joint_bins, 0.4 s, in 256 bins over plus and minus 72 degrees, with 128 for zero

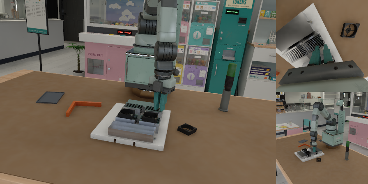R joints -17 45 1 122 -3 13 41, 376 95 81, 0 0 -100, 35 94 0, 15. Camera 1210 152 428, -93 -17 -33, -20 98 7

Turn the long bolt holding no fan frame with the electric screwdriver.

127 128 128 128 128 128 128 0
